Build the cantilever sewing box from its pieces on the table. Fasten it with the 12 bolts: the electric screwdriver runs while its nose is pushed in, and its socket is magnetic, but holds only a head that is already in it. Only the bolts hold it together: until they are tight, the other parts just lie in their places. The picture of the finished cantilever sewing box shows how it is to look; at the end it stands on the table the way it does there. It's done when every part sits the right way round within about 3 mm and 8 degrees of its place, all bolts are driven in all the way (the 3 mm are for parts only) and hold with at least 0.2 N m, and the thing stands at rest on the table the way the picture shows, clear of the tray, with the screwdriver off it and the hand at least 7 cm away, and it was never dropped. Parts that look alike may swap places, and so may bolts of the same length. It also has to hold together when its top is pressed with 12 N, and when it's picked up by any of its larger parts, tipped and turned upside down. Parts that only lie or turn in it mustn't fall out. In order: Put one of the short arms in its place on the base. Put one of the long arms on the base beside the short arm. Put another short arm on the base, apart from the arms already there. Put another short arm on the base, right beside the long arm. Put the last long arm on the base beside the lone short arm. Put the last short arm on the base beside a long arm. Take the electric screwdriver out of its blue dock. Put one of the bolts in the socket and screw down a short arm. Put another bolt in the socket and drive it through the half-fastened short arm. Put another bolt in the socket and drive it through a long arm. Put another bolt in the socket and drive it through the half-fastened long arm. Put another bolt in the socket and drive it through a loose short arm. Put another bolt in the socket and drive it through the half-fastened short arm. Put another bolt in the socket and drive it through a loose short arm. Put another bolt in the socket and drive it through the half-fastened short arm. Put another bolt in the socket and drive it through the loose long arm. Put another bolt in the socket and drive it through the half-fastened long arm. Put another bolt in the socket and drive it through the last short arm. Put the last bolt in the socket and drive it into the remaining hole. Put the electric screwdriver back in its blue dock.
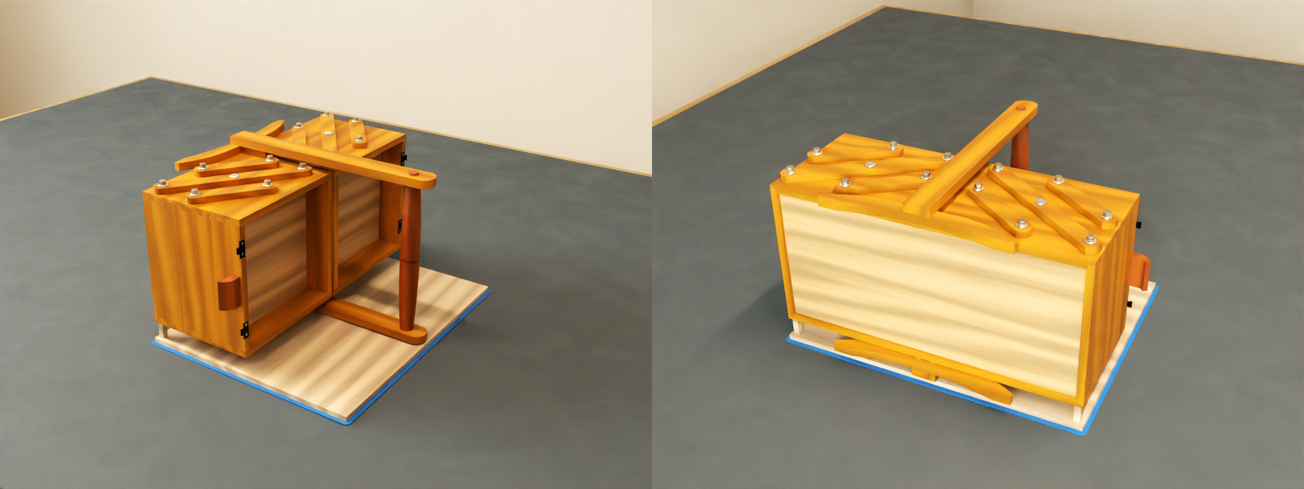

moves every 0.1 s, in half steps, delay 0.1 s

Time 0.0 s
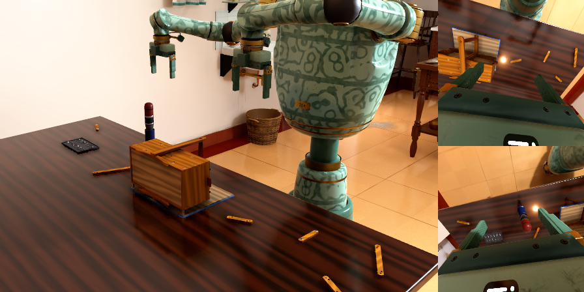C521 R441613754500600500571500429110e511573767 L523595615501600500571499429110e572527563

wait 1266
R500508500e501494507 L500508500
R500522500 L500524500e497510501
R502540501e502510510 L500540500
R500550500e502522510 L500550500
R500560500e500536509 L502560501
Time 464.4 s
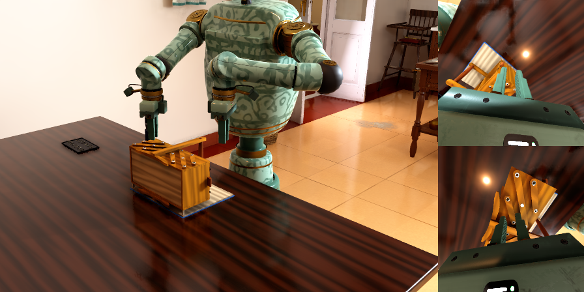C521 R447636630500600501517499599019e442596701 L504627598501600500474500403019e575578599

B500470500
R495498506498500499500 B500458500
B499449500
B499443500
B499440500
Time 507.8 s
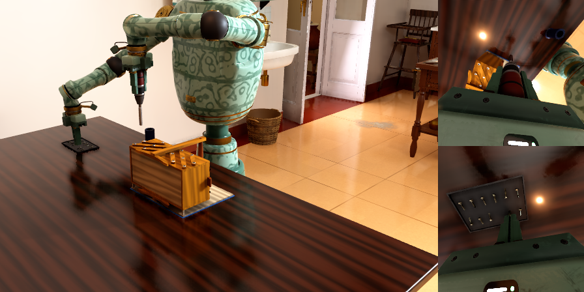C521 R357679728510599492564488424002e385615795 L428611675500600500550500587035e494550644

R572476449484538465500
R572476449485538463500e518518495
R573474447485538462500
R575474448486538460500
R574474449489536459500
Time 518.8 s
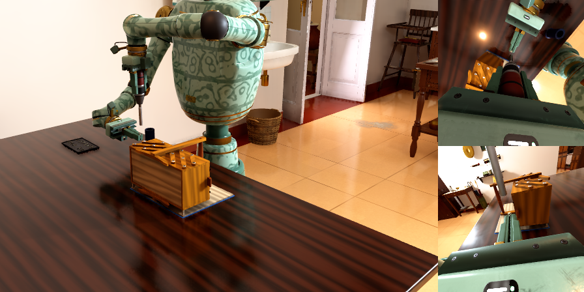C521 R428654677576513436435499424002e412633777 L428611675500600500550500587035e494550644

R503488499
R505484498
R505480498
R505478498
R505480498
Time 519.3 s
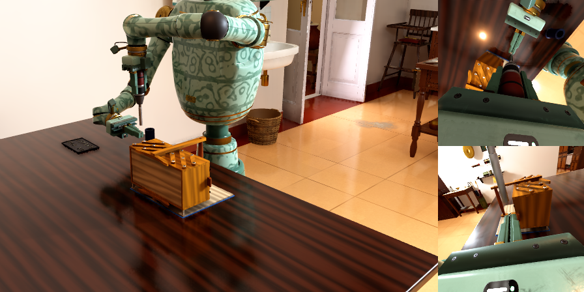C521 R428651676576513436435500424002e412633778 L428611675500600500550500587035e494550644

R503484499
R503488499
R502488501
R502490501
R500492500
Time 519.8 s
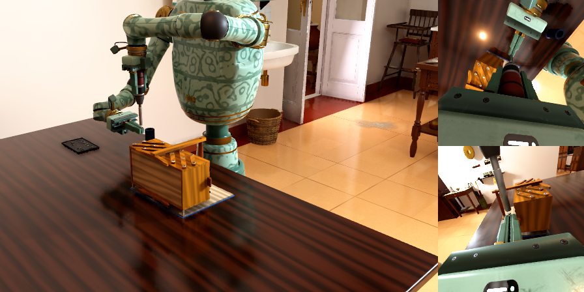C521 R429647676576513436435499424002e411633778 L428611675500600500550500587035e494550644

R500492500
R502492501
R502492501
R502492501
R499492502498500499500
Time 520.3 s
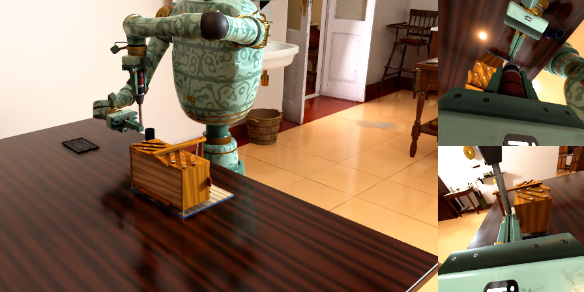C521 R429645676576513436435500424002e410632779 L428611675500600500550500587035e494550644

R500490500
R502488501
R502488501 L502502501
R502488501
R500488500
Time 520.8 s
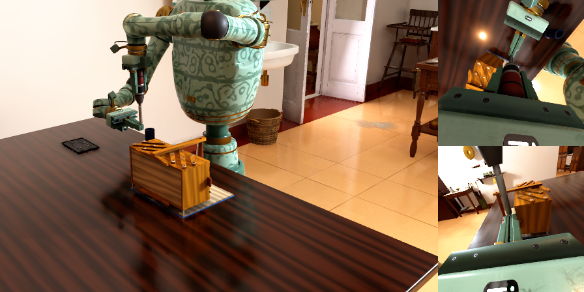C521 R429644676575513436435499424001e410632779 L428610675500600500550500587035e494549644

hold
hold
R502494501
hold
R502498501
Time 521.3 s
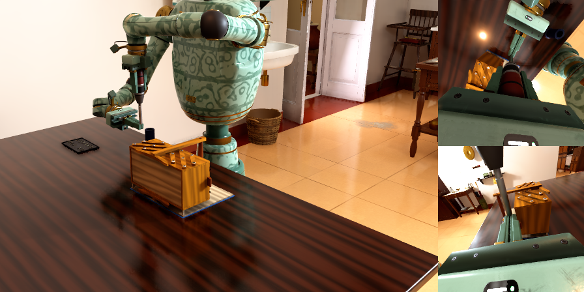C521 R429643676575513436435499424001e410632779 L428610675500600500550500587035e494549644

R502500501
R502502501
R502502501
hold
R500500500
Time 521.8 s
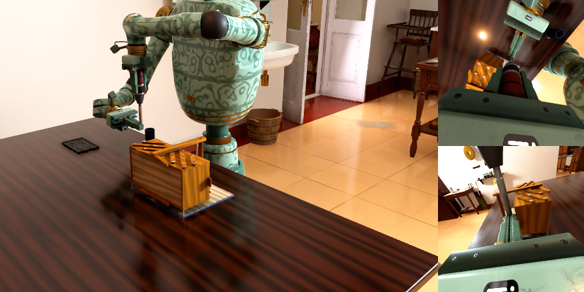C521 R429644676575513436435499424001e410632779 L428611675500600500550500587035e494549644

hold
hold
hold
hold
hold
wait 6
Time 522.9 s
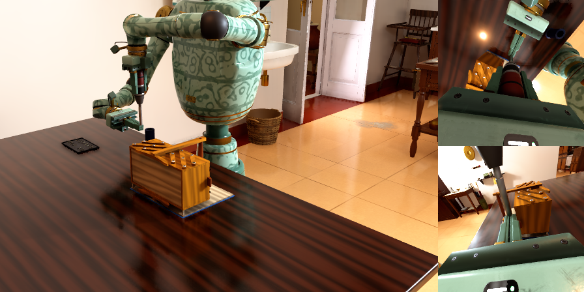C521 R429645676576513436435499424001e410632779 L428611675500600500550500587035e494550644

hold
hold
R502498501
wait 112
R502498501500500500515
hold
hold
hold
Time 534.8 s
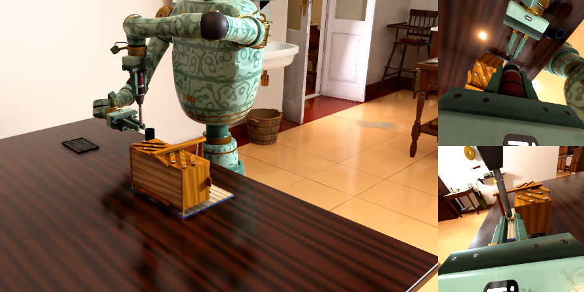C521 R429644676576513436435499424016e410632779 L429611675500600500550500587035e494550644

R499502502
R496502505 L502492501
R495502506 L502488501
R490504511 L503480499
R486508515498500504500 L505472494
R480510519493498510500 L514464480
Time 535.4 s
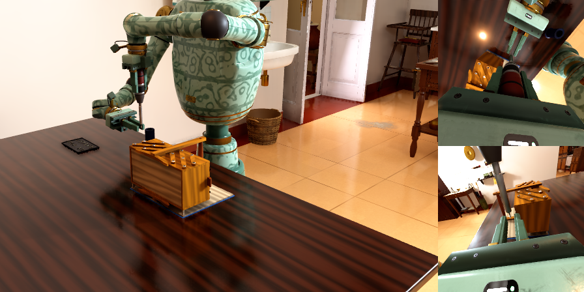C521 R428645677576513436435499424016e410632780 L429610675500600500550500587035e494549644

R476510522489496519500 L526458466
R473512523481494529500e493498510 L541456449
R473512523477492538500 L550456435
R472514524474490543500 L556464427500500500500
R470514525471488546500 L559472420
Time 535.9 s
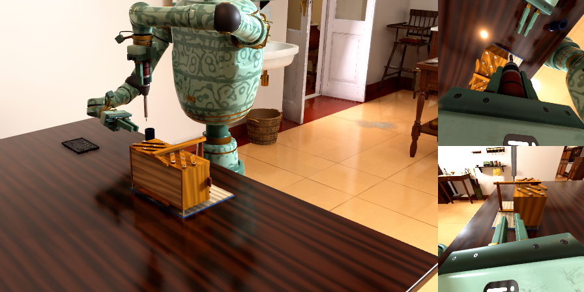C521 R421648682575519437441477423016e408632783 L436600664500600500550500587035e505543641

R470514525470486548500 L563480417
R472512526472484548500 L565488414
R472512526473482547500 L565494414
R470514525473480547500e493498510 L564496411
R471512523473480547500 L564496411
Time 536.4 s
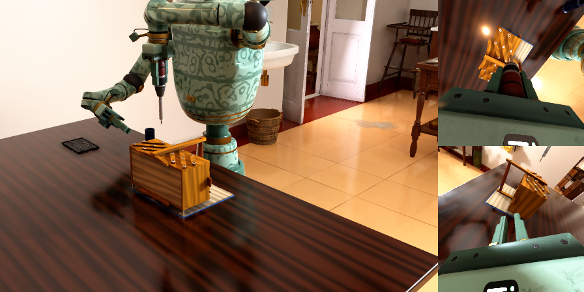C521 R413652688571535439469438428016e404631787 L452596642500600500550500587035e525542637

R472512524473478545503 L564498411
R472512526473476545500 L564504411
R469512527474474543496 L563510413
R469514527474472543500 L562520415
R469514527476472544500 L558528419
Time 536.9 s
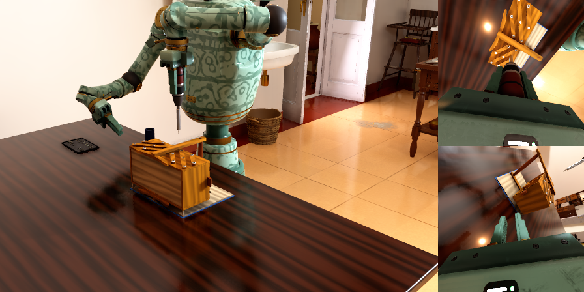C521 R405655695567549443513418445015e402630790 L468597619500600501550499587035e539545637

R470512525477472542500 L550532429
R470512525477470542500e496498505 L542530442
R470512525477466542500 L531526460
R472514526478466540503 L519520476
R470512525481466539500 L507512490
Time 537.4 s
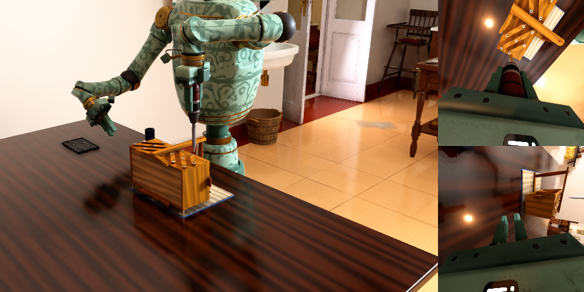C521 R396659701559563450560424476015e400629792 L481605602500600501550499587035e545550637

R469512527481464539495 L501508498
R469512527481462538500
R469514527481460538500 L501500503
R469512527484460537500
R468512529484460537500e498498504
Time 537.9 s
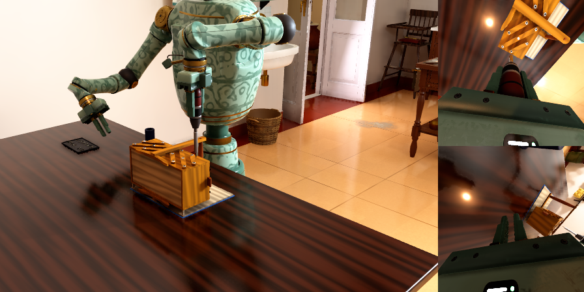C521 R388662708552574457585449513013e397627794 L481608601500600500550500587035e545551637

R469512527485458535500
R471512528485456535500 L500498500
R469512527488456534500
R469512527489456532503
R467512526489454532500 L501496503
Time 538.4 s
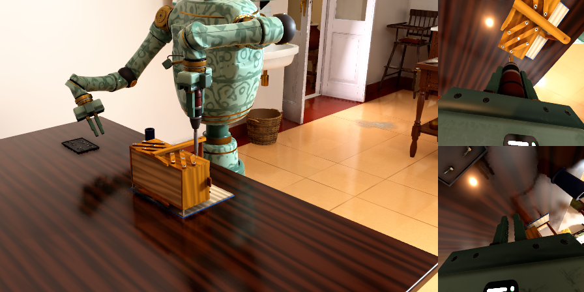C521 R381664714543583464584477548013e396626795 L481608601500600500550500587035e545551636

R467512526489452530500
R467510526492452530496
R469510527492452530500e497498501
R469510527493450528500
R469512527495450529500
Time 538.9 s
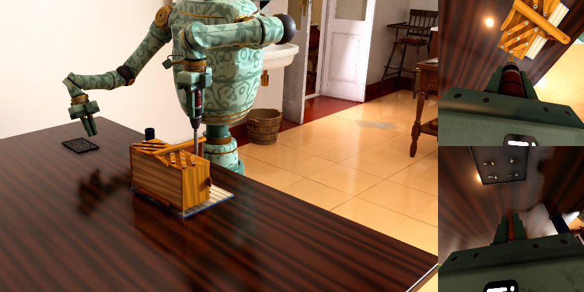C521 R373667721533590473559502581012e395625796 L481608601500600500550500587035e545551637

R466512528496450527500
R468510529497448525500
R469508527499448524500
R469510527500448522503
R469512527501448521500e497500501
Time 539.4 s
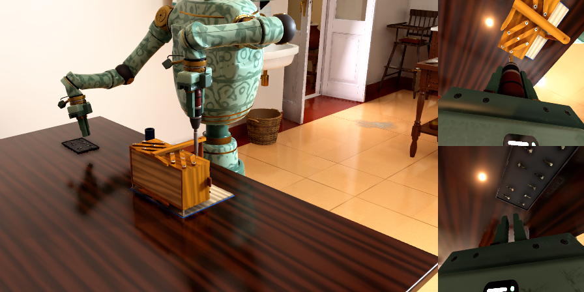C521 R365670728522596483514514598012e393624797 L481608601500600500550500587035e545551637

R469512527503446521495
R469510527504446520500
R468508529505446518500
R468508529505446518500
R470510525505450516500
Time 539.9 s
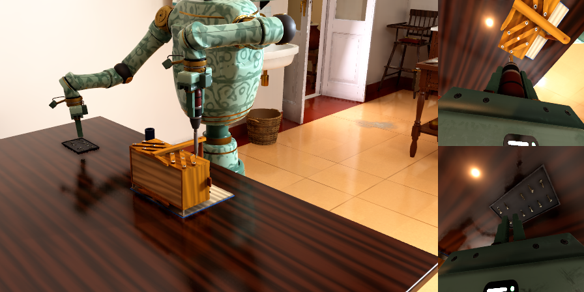C521 R356674736509599495459509591010e391622799 L481608601500600500550500587035e545551637

R474512521506456514500
R480514517506466510500
R488514512504478506500
R492514507503488504500
R496512503
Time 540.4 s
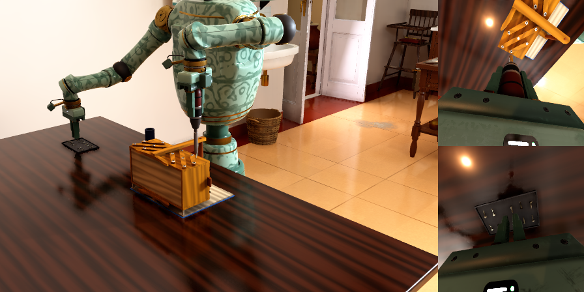C521 R351677740501600501433500575010e390621800 L481608601500600500550500587035e545551637

R500508500499498502500
hold
hold
hold
hold
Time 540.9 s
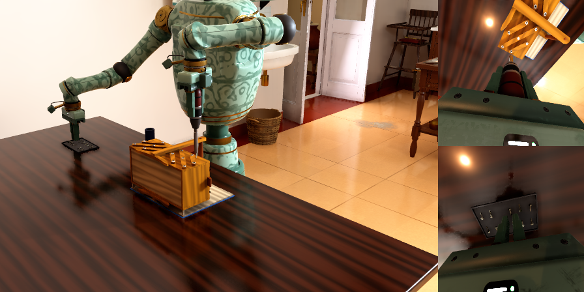C521 R350679740500600501431499573010e391622800 L481608601500600500550500587035e545551637

hold
hold
hold
hold
hold
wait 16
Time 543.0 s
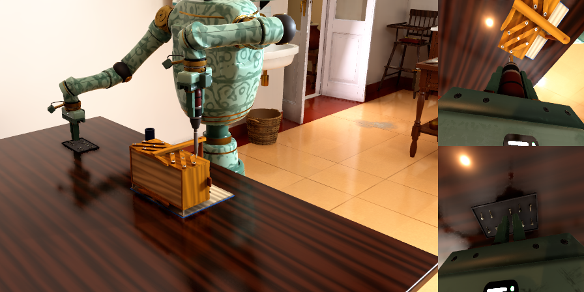C521 R350679740500600501431499573010e391622800 L481608601500600500550500587035e545551637

hold
hold
hold
hold
hold
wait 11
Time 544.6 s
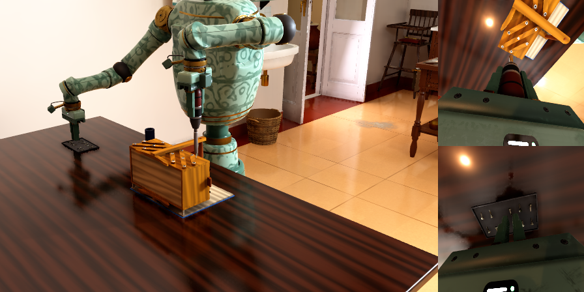C521 R350679740500600501431499573010e391622800 L481608601500600500550500587035e545551637

hold
hold
hold
hold
hold
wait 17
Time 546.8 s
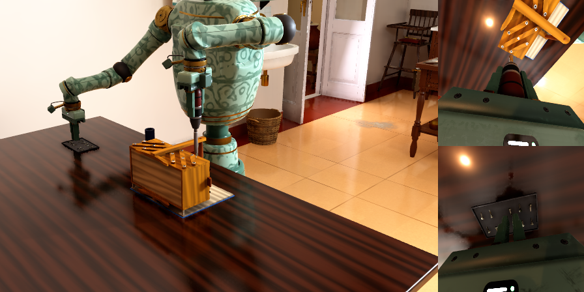C521 R350679740500600501431499573010e391622800 L481608601500600500550500587035e545551637

hold
hold
hold
hold
hold
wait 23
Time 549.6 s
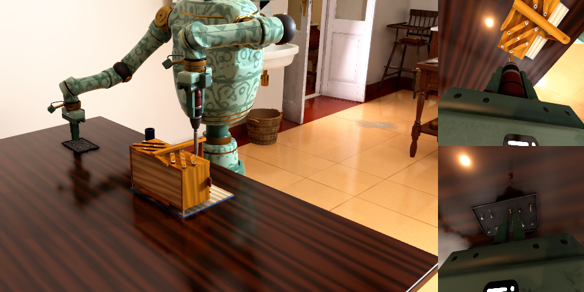C521 R350679740500600501431499573010e391622800 L481608601500600500550500587035e545551637

hold
hold
hold
hold
hold
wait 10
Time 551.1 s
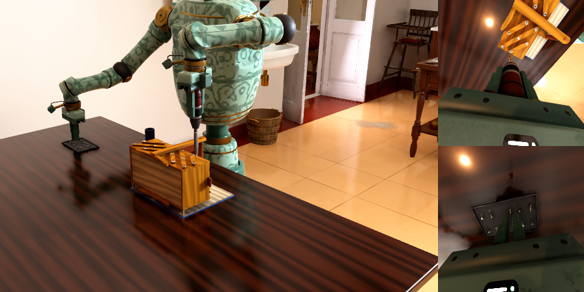C521 R350679740500600501431499573010e391622800 L481608601500600500550500587035e545551637

hold
hold
hold
hold
hold
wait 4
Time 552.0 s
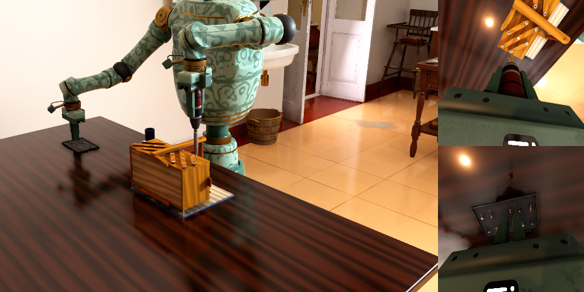C521 R350679740500600501431499573010e391622800 L481608601500600500550500587035e545551637

hold
hold
hold
hold
hold
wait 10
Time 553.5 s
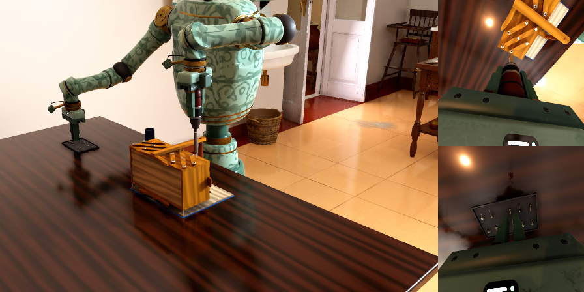C521 R350679740500600501431499573010e391622800 L481608601500600500550500587035e545551637

hold
hold
hold
hold
hold
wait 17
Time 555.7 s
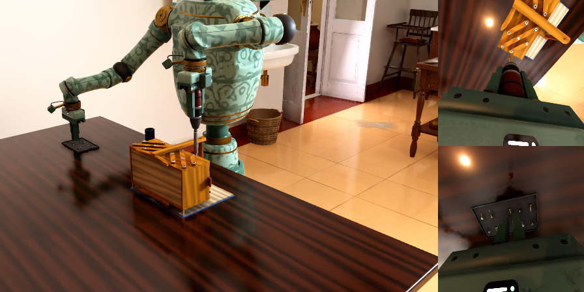C521 R350679740500600501431499573010e391622800 L481608601500600500550500587035e545551637

hold
hold
hold
hold
hold
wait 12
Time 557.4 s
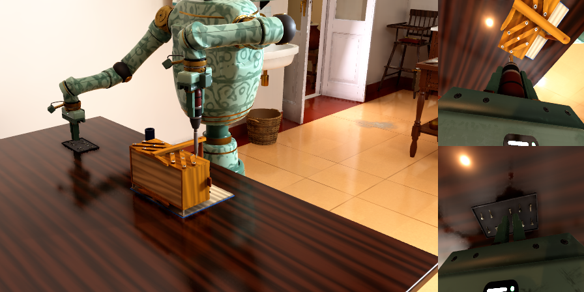C521 R350679740500600501431499573010e391622800 L481608601500600500550500587035e545551637

hold
hold
hold
hold
hold
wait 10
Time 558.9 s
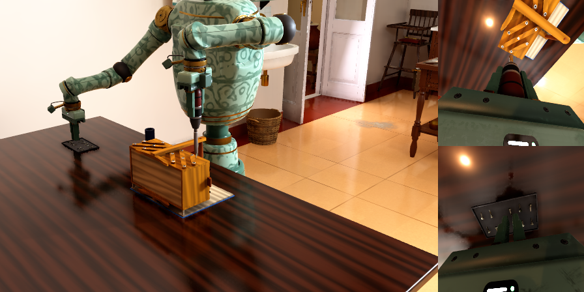C521 R350679740500600501431499573010e391622800 L481608601500600500550500587035e545551637

hold
hold
hold
hold
hold
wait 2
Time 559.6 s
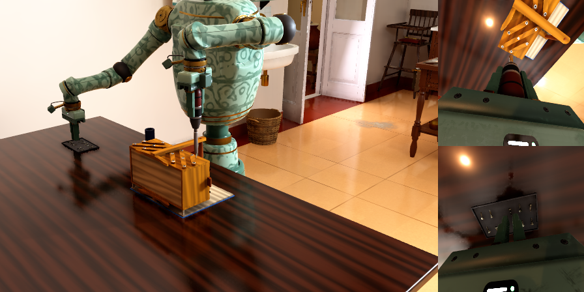C521 R350679740500600501431499573010e391622800 L481608601500600500550500587035e545551637

hold
hold
hold
hold
hold
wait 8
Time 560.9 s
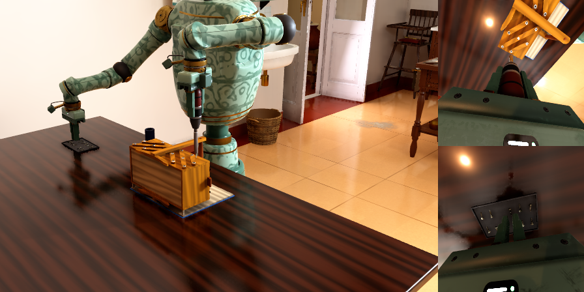C521 R350679740500600501431499573010e391622800 L481608601500600500550500587035e545551637

hold
hold
hold
hold
hold
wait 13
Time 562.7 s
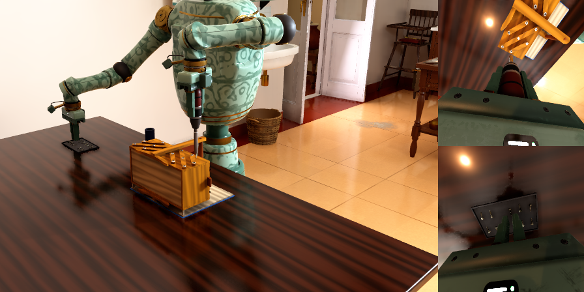C521 R350679740500600501431499573010e391622800 L481608601500600500550500587035e545551637

hold
hold
hold
hold
hold
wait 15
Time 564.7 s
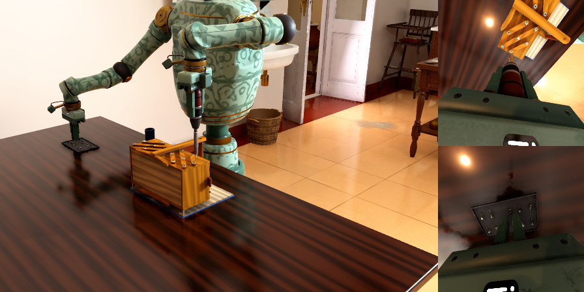C521 R350679740500600501431499573010e391622800 L481608601500600500550500587035e545551637

hold
hold
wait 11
R502500501 L499498502
R502504501 L499500502
R500508500500502500500 L496504503
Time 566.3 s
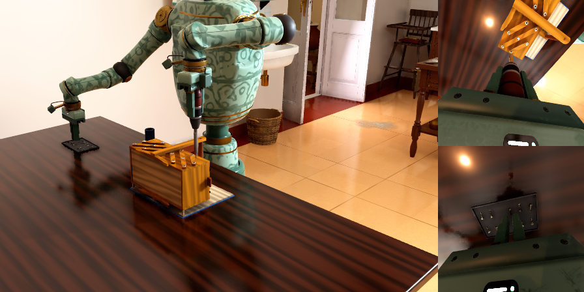C521 R350679740500600501431499573010e391622800 L481608601500600500550500587035e545551636

R500512500 L494508504
R500514500 L493508505
R501516503 L496508505
R501514503 L498504504
R501512503 L499504502
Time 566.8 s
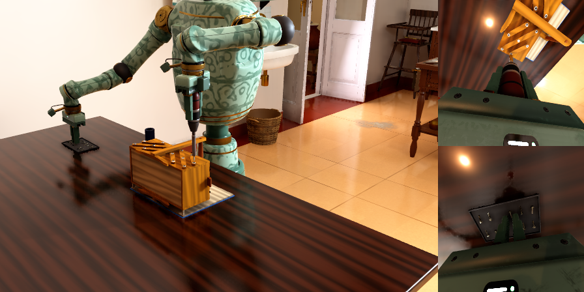C521 R350683740500600501432499573010e392622799 L480611602500600500550500587035e544552636

R500510500 L499502502
R500508500 L501502503
R500506500 L501502503
L502502501
R502502501 L502502501
